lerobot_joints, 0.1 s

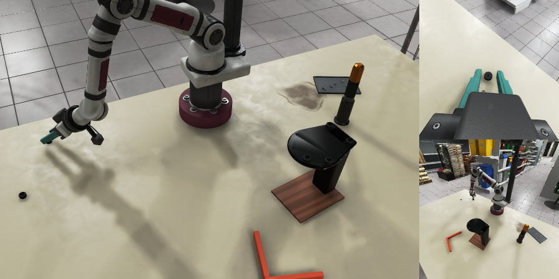R joints 77 52 112 -119 49 147, -51 -476 28, -54 -51 -66, -69 73 0, 30. Camera 937 -445 871, -65 32 -69, 42 91 2
{"j1.pos": 76.9, "j2.pos": 52.1, "j3.pos": 112.1, "j4.pos": -118.5, "j5.pos": 49.2, "j6.pos": 146.6, "grip.pos": 37}

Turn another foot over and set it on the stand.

{"j1.pos": 76.5, "j2.pos": 54.2, "j3.pos": 111.6, "j4.pos": -121.5, "j5.pos": 51.5, "j6.pos": 148.7, "grip.pos": 37}
